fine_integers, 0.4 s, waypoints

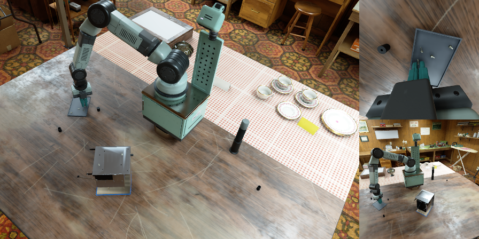R 201 -443 17, 0 0 -100, 87 -49 0, 6. Camera 862 542 1198, -58 -33 -75, -59 80 10
20078,-44297,1660,27128,15801,37,597

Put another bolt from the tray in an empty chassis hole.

20529,-43856,4751,27536,15400,185,0
